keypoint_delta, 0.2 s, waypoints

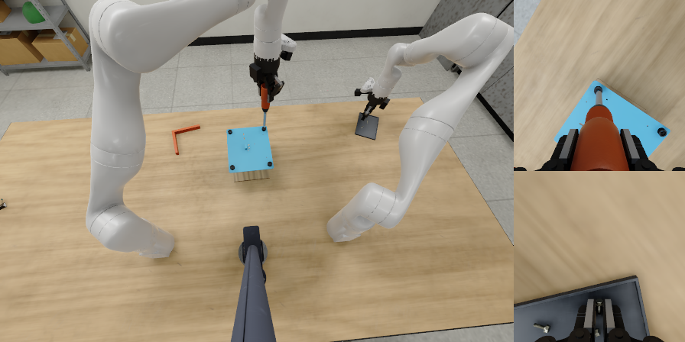R 528 778 724, 0 100 0, 59 0 81, 6. L 31 500 567, 1 100 1, 65 0 -76, 37. Camera 807, 0 88 47, 100 0 0

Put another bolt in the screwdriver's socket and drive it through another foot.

R501501506498499496503499503 L500499500476500528524500473
